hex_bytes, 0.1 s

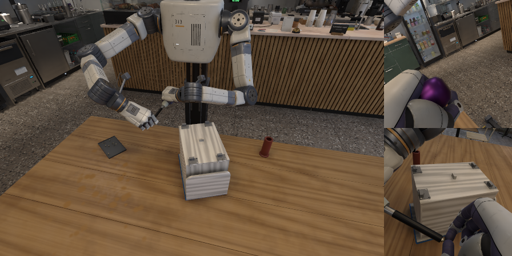R -173 477 635, 20 90 39, 89 0 -47, 0, tips 18 41 106, 19 53 107, 7 45 63, -10 43 56, -22 42 51. L -99 477 813, -12 87 48, 83 36 -44, 0, tips 36 -64 103, 20 -34 73, 6 -34 72, -9 -31 64, -21 -30 62. Base. Camera 712, 0 62 79, 100 0 0

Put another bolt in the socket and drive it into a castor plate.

8197FB807800800800FEF800800800800800800800800800800800800800800800800800800800800800FFF800800800800800800800800800800800800800800800800800800
